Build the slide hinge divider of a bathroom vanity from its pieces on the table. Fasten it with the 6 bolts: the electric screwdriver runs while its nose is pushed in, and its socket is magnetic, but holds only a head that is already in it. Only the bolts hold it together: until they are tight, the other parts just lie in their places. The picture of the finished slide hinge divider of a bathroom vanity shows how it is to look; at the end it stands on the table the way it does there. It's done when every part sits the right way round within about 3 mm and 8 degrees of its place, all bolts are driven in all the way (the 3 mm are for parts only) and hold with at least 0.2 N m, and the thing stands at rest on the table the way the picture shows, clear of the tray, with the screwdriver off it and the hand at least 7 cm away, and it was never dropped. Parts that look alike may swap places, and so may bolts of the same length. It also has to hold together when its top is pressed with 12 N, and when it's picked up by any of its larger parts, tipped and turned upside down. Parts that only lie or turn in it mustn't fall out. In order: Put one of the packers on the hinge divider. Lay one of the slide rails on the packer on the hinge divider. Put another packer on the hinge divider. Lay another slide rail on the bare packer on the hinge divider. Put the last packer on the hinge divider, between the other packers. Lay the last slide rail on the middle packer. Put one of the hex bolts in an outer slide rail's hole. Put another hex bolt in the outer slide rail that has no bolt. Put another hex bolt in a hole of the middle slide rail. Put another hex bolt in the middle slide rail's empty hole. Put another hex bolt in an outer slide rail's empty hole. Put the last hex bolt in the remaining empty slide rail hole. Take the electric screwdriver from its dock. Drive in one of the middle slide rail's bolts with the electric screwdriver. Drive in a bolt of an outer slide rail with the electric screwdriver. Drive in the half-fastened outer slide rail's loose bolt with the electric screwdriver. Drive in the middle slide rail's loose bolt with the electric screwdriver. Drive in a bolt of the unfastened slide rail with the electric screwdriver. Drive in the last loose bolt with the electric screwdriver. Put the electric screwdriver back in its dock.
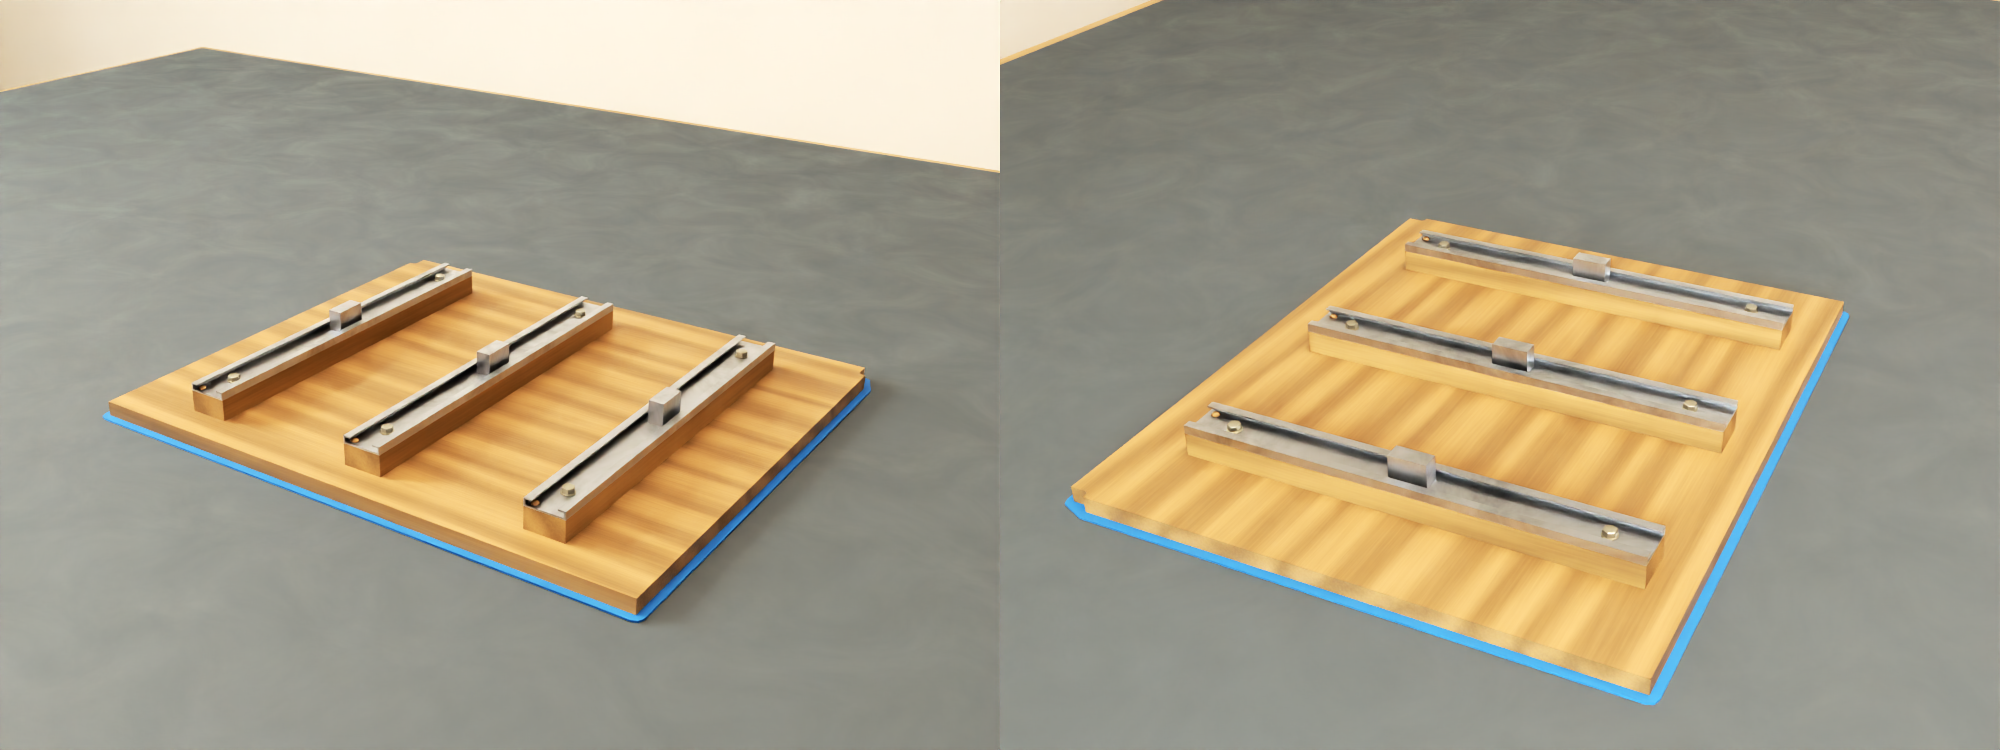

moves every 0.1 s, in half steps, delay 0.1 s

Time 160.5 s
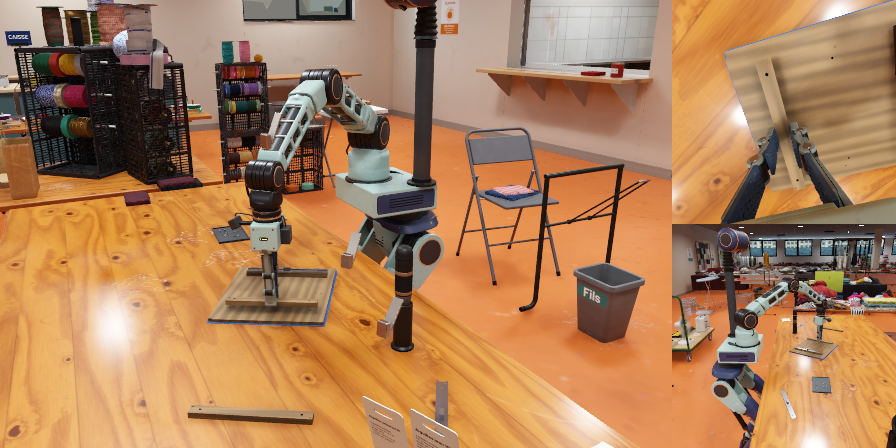C518 R460644559499600500510500600020e490535632

R500500500
hold
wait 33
R500502500
R500504500
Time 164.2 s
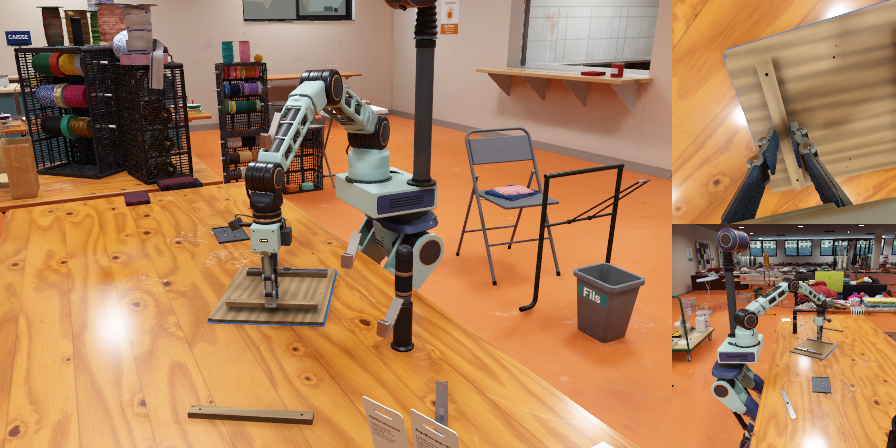C518 R460644559499600500510500600020e490535632

R500508500
R500510500
R500510500
R500510498
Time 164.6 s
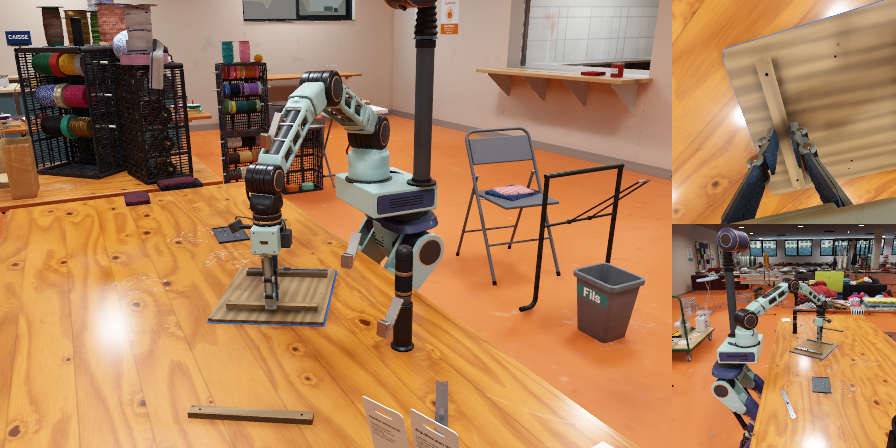C518 R460646558499600500510500600020e490536631

R500508498
R500506500
hold
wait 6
R500502500500500500518
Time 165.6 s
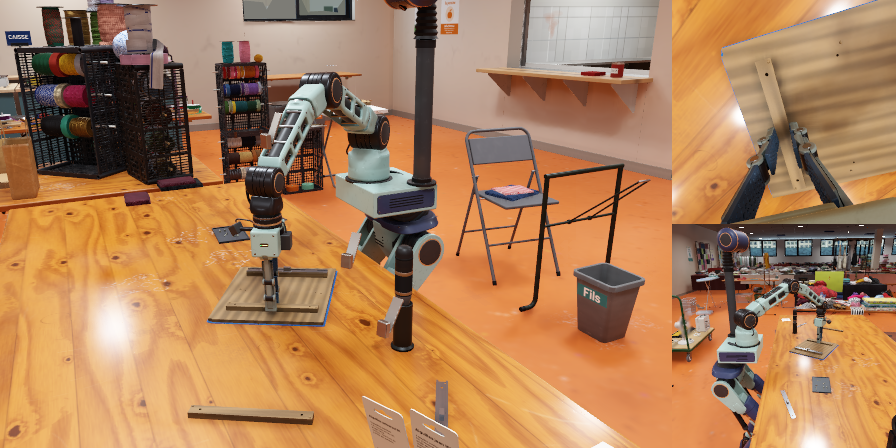C518 R461647558499600500510500600020e490536631

hold
R500500502
hold
hold
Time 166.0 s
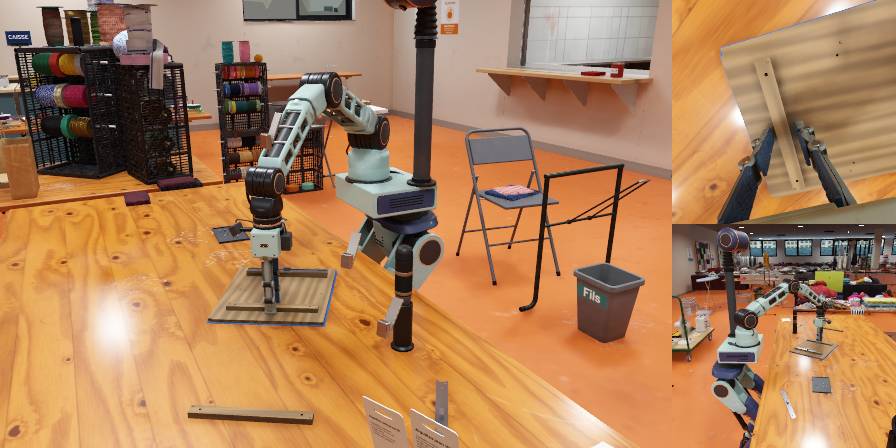C518 R460647559499600500510500600038e490536631

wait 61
R500494498
R499488498
R500474500
R500464502
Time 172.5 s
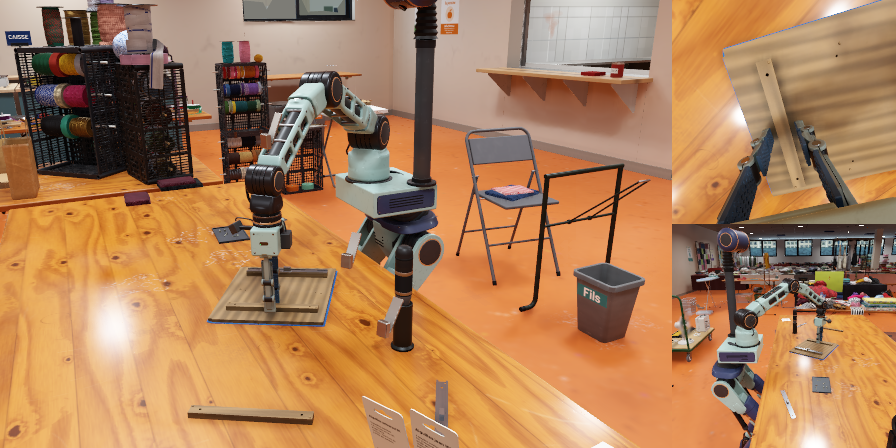C518 R460646558499600500510500600038e490536631

R502456500
R500456500
R500462500
R500470502
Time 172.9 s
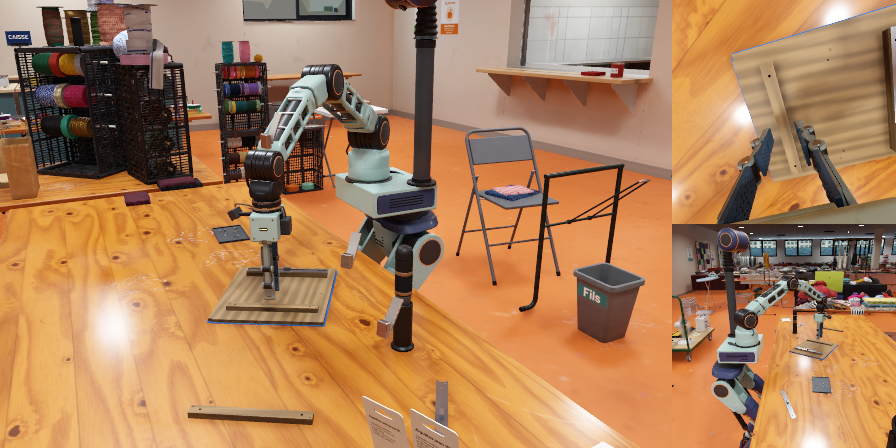C518 R461637558499600500510500600038e491531633

R500482502
R500488500
R500494498
hold
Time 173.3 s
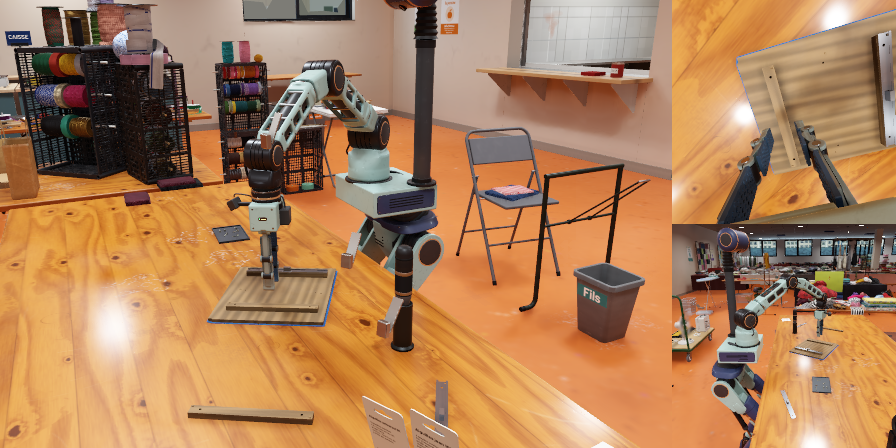C518 R460632559499600500510500600038e491529634

hold
hold
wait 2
B500502500
B500504500
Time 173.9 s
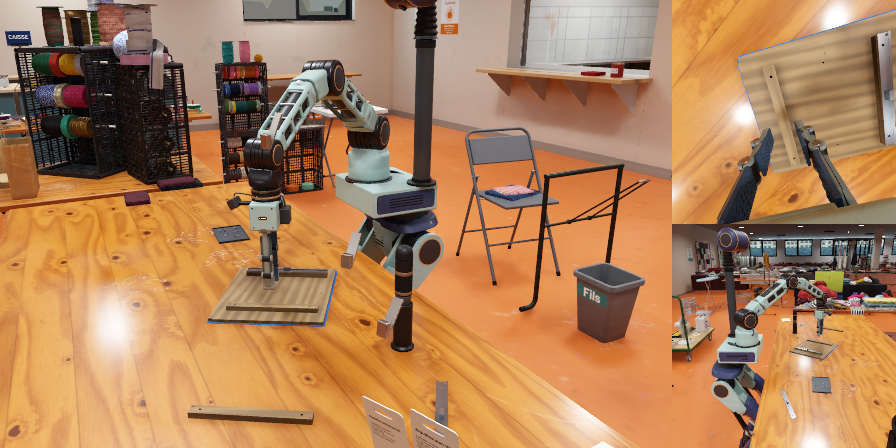C518 R461632558499600500510500600038e491529634

B500506500
B500508500
B500511500
B500513500
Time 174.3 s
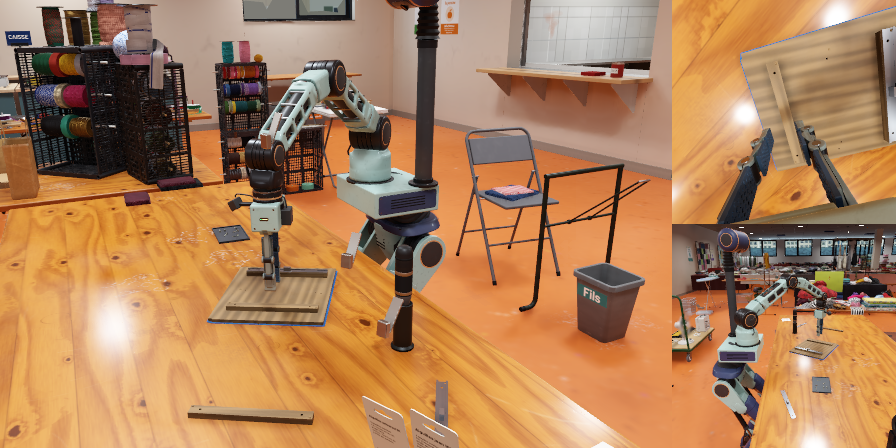C518 R462632556499600500510500600038e492529632

B500515500
B500516500
B500518501
B500520501
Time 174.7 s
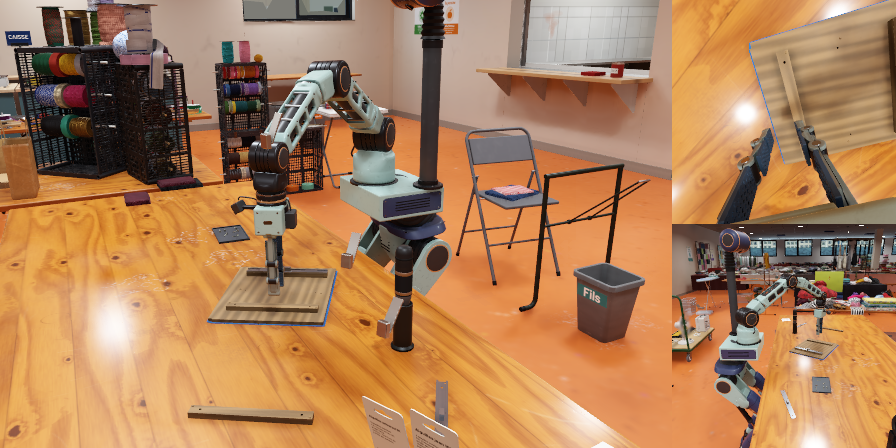C518 R465632550499600500510500600038e495529626

B500523500
B500524500
B500525500
B500527500
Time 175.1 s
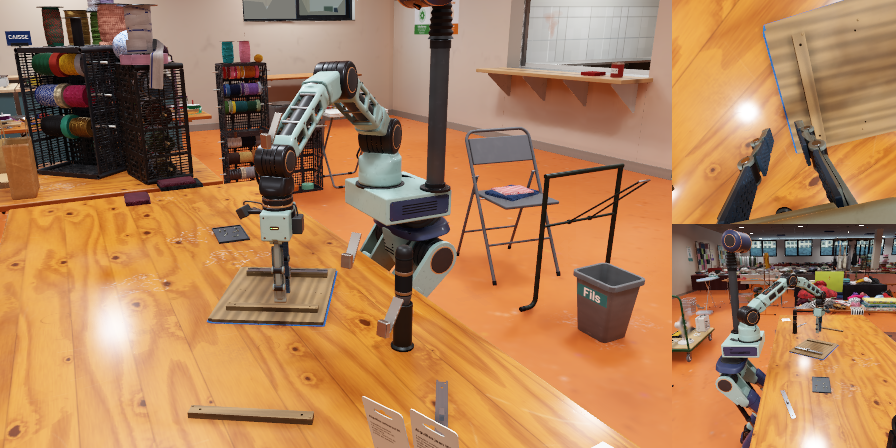C518 R469632540499600500510500600038e499529618

B500529500
B500531501
B500532501
B500532500
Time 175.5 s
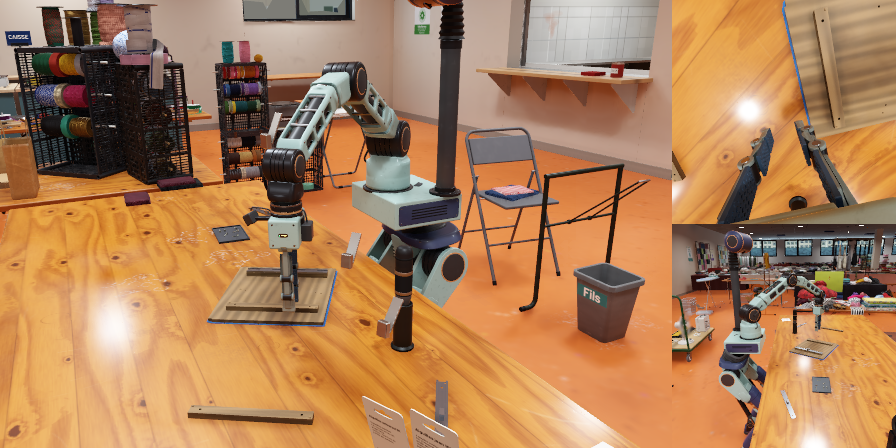C518 R475632529499600500509500600038e504529606

B500534500
B499535500
B499536501
B500537501
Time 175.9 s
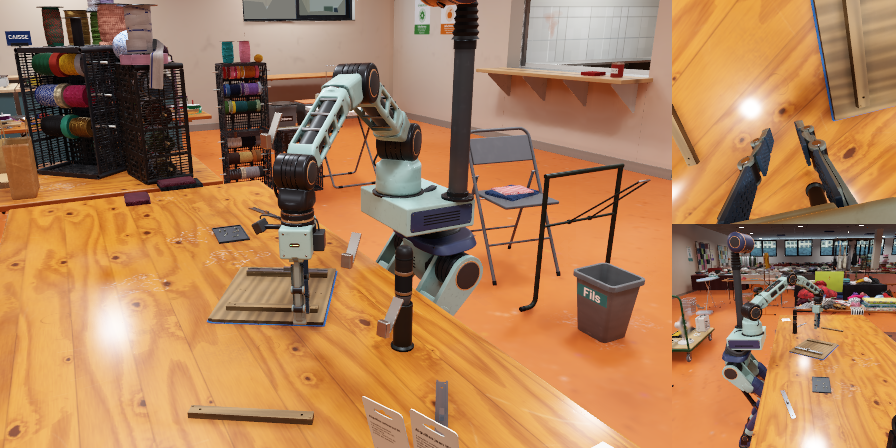C518 R481632515499600500509500600038e511529593

B500538500
B500539500
B500539500
B500540501
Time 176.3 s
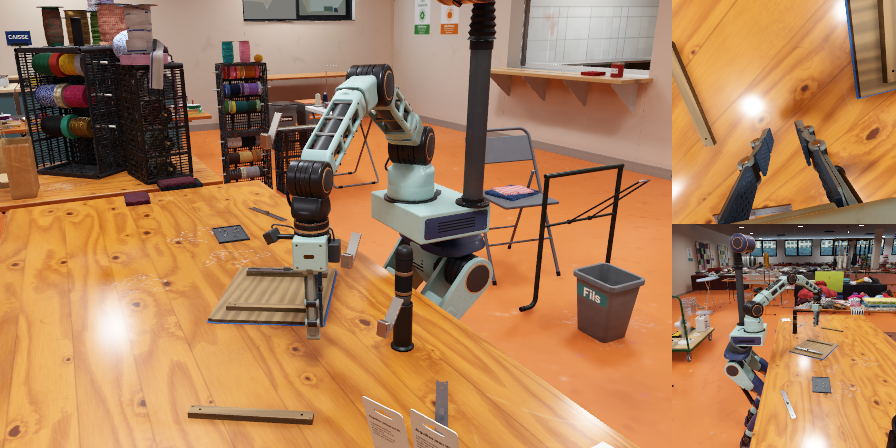C518 R488632500499600500509500600038e518529578

B500540501
B500541500
B500541500
B500540500
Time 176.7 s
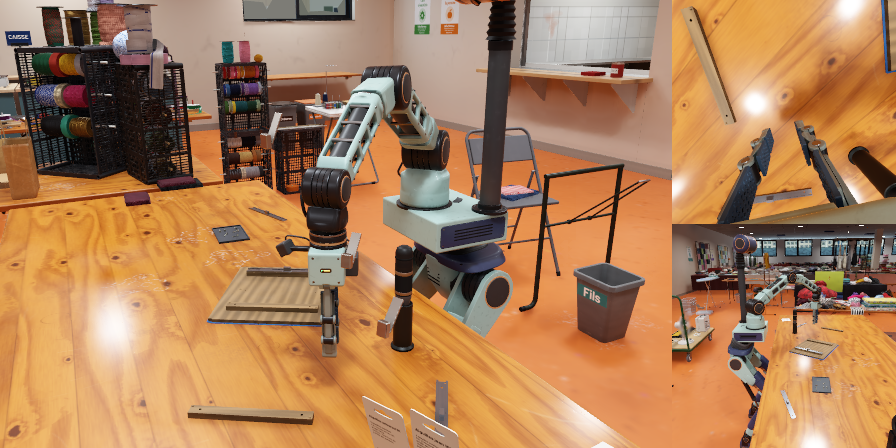C518 R496632484499600500509500600038e525529562

B500540501
B500540501
B500540500
B500540500
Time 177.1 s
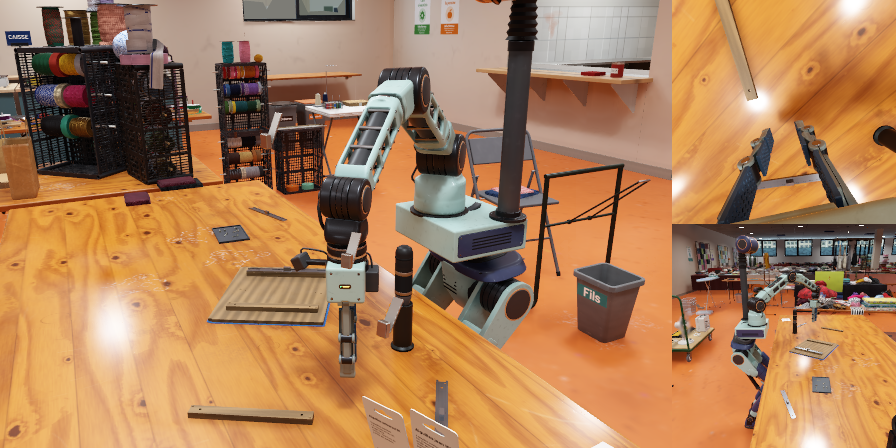C518 R503632468499600500509500600038e533529546

B500539501
B500538501
B500537500
B499537500
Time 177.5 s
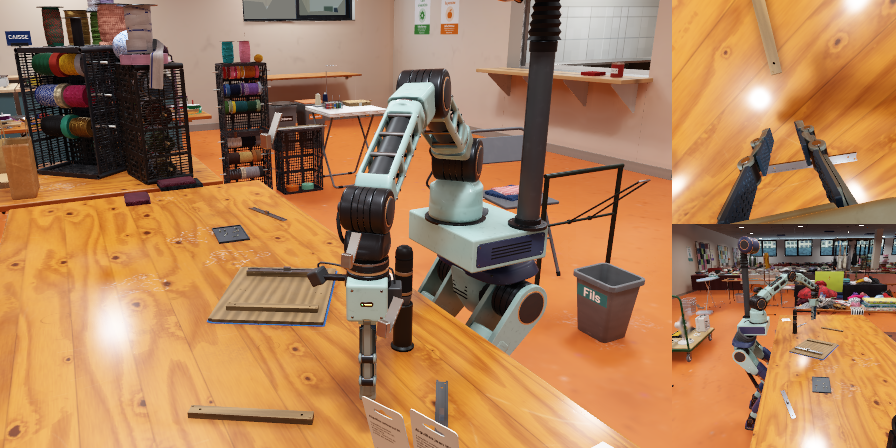C518 R511632452499600500509500600038e540529530

B499536500
B500535500
B500533501
B500532501
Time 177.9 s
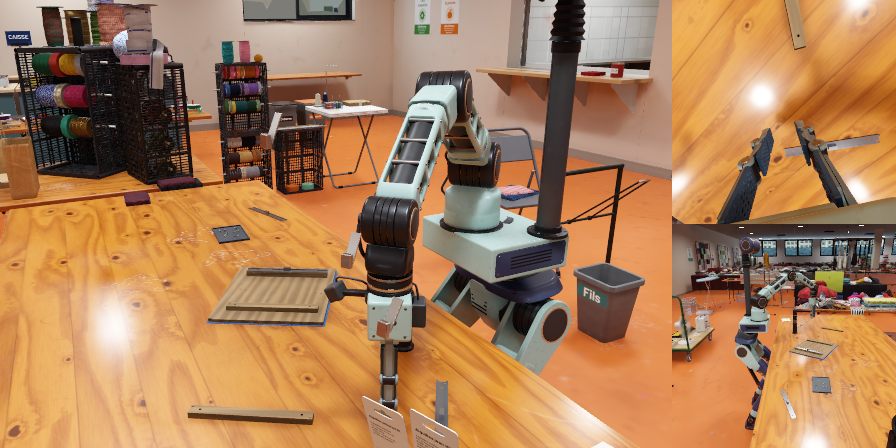C518 R518632438499600500509500600038e547529516

B500531500
B500530500
B500528500
B500526500
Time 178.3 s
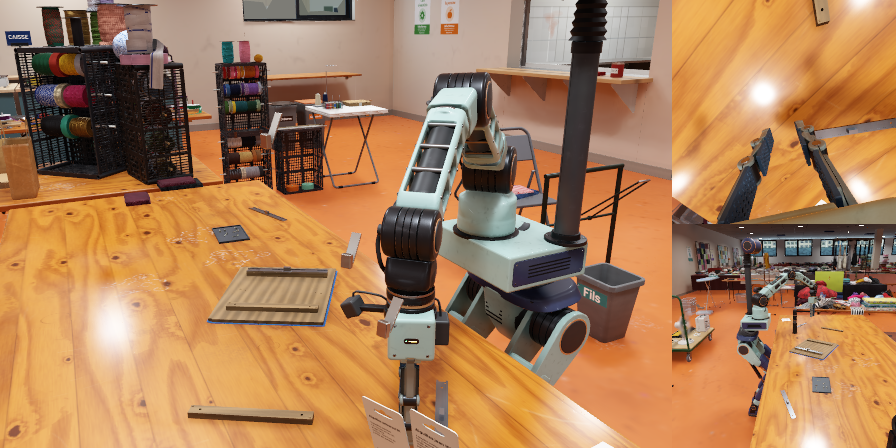C518 R524632426499600500509500600038e553529504

B500525500
B500523501
B500521501
B500520500
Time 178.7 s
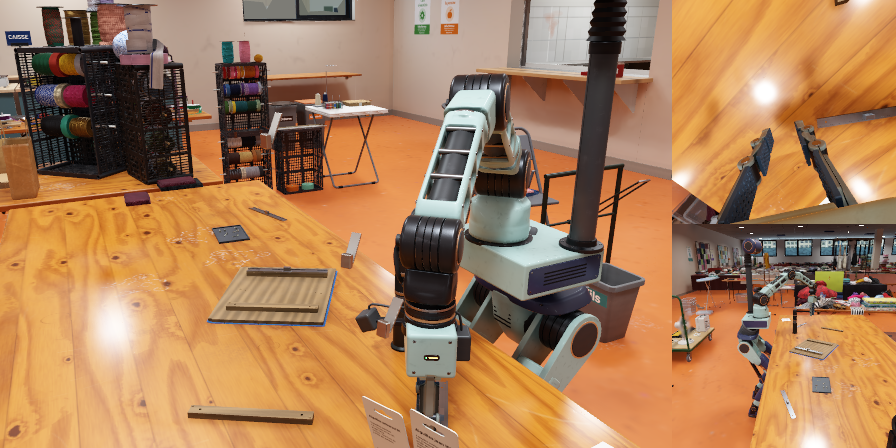C518 R528632416499600500509500600038e557529494

B500518500
B500516500
B500513500
B500511500
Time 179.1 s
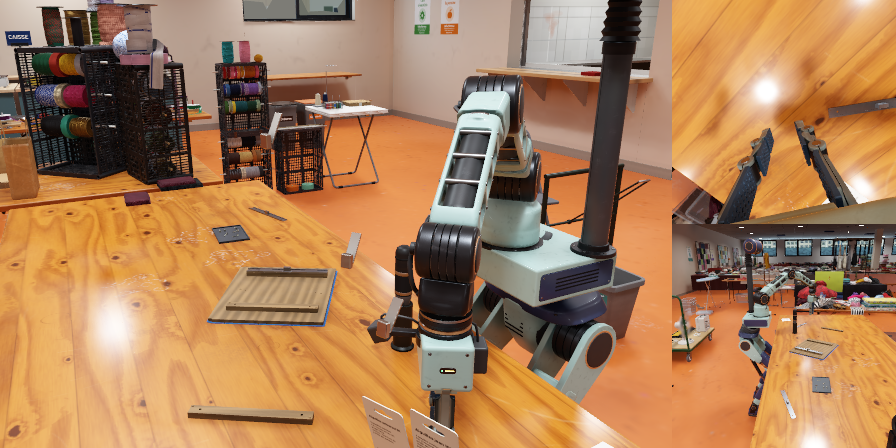C518 R531632409499600500509500600038e561529486

B500509500
B500507500
B500505500
B500503500
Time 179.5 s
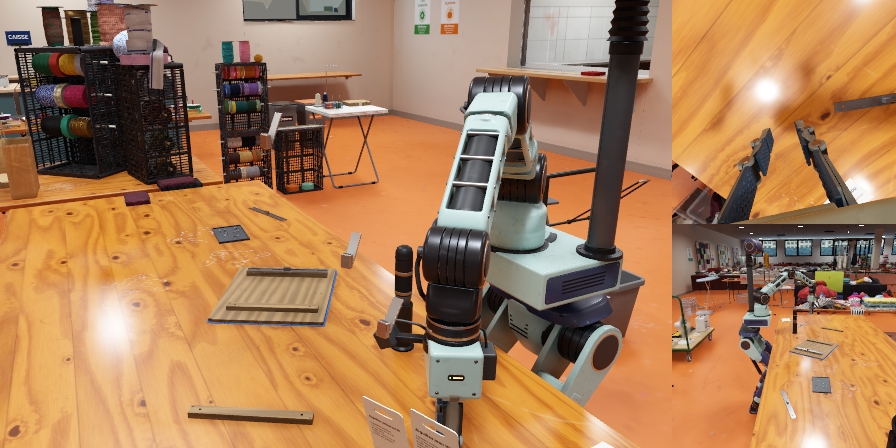C518 R533632406499600500509500600038e563529483

hold
hold
hold
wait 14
R506500501500502500500
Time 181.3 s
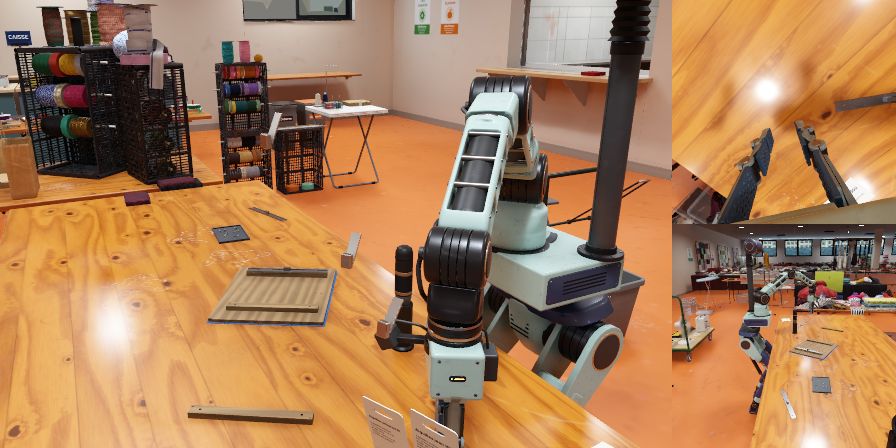C518 R533632406499600500509500600038e563529482

R515500506500506500500
R533500510500512500500
R550504516500520500500
R567504520500526500500
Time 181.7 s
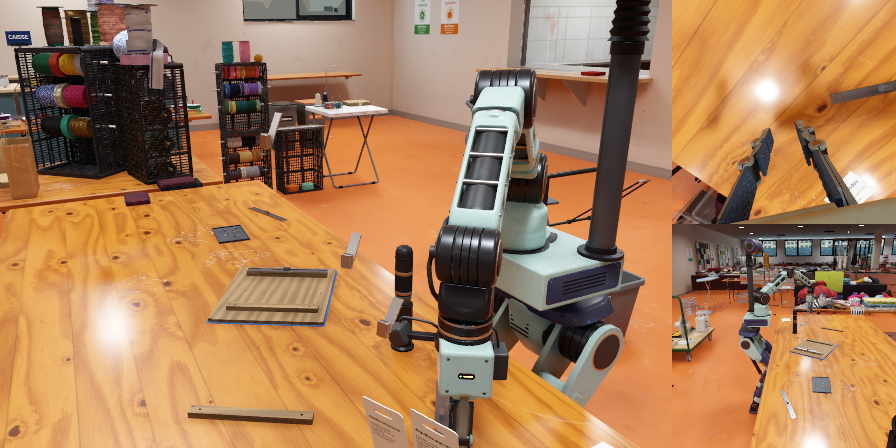C518 R538632407499600500515500599038e565527483

R578502525500532500500
R586500529500536500500
R588502529500536500500
R588500529502536500500
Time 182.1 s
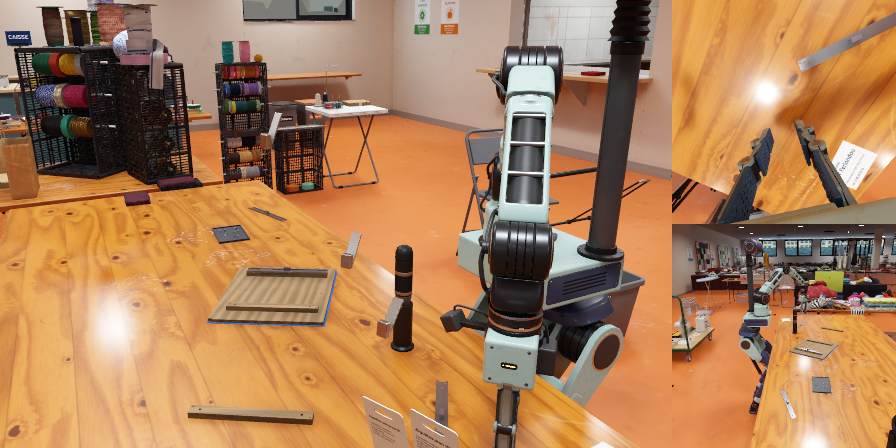C518 R555633413499600500539501592038e575518486

R588498527502536500500
R582498528500536500500
R571502532500534498500
R554504532502534499500
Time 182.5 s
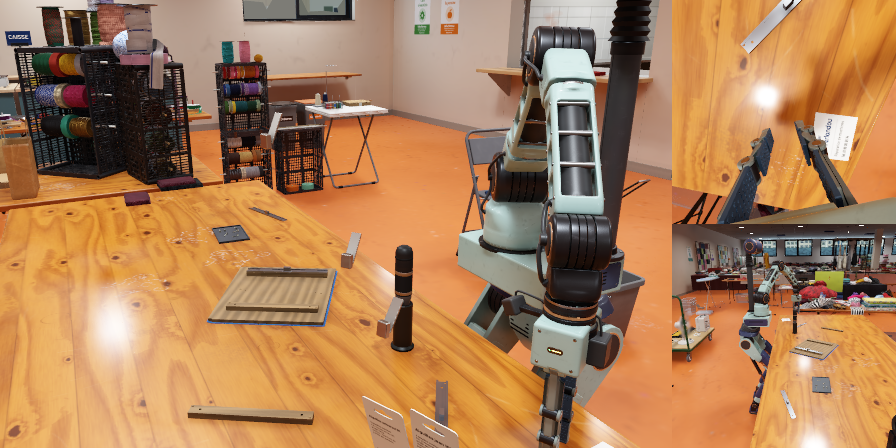C518 R573633419499600500562501578038e587512489

R540504532502536500500
R522504536500536500500
R507504541500536498500
R488502542500534498500
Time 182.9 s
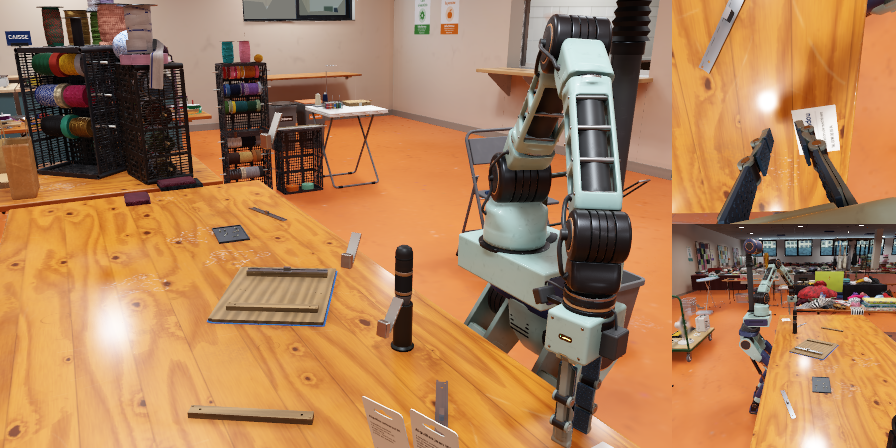C518 R580634427499600501581500558038e593508493

R473502543500534500500
R454502546502536500500
R439502547502536500500
R429504549502536500500
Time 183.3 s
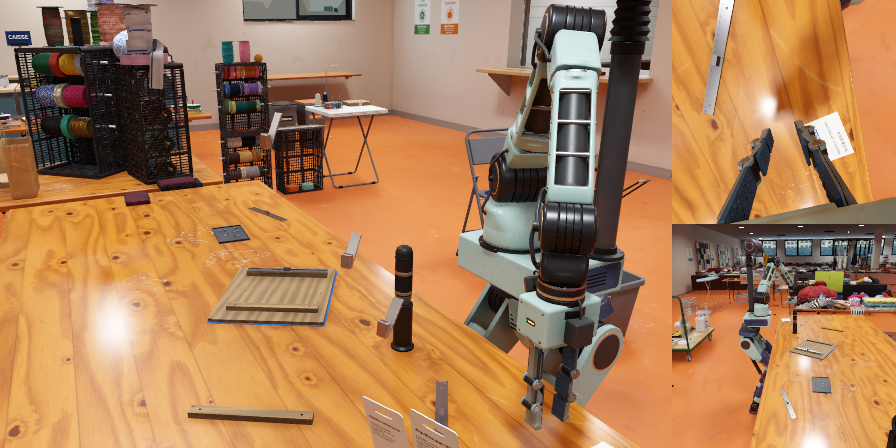C518 R573634437500600501594500534038e593504498

R424504551500534500500
R423506553500534500500
R425504554500536500500
R431506549502534500500
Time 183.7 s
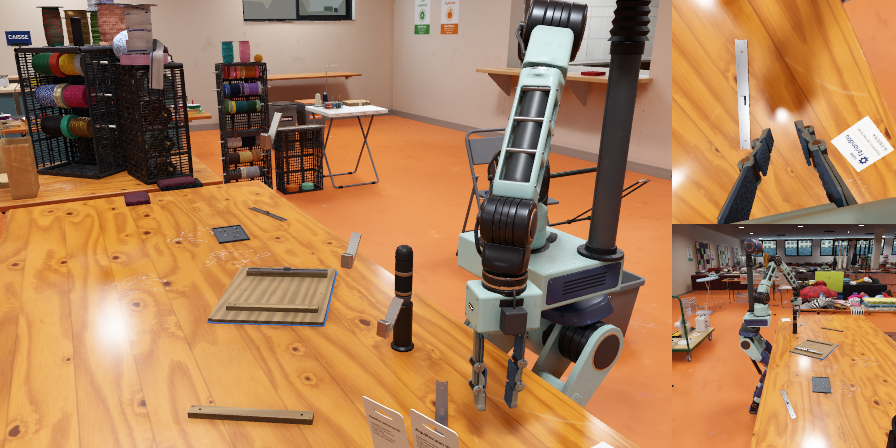C518 R557635448500600501600500508038e587502501

R438510545502530500500
R448516537502524500500
R458520531500518500500
R471520520500514502500
